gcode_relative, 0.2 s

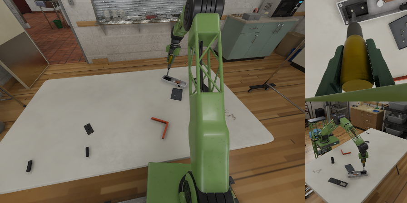R 989 74 207, -8 14 -99, -51 -86 -8, 34. Base. Head 2 48. Camera 18 197 747, 67 2 -74, 3 -100 0

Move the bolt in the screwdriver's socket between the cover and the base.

G91 G1 X-19.0 Y-32.6 Z-2.5 A-1.8 B0.6 C0.0 S0.0
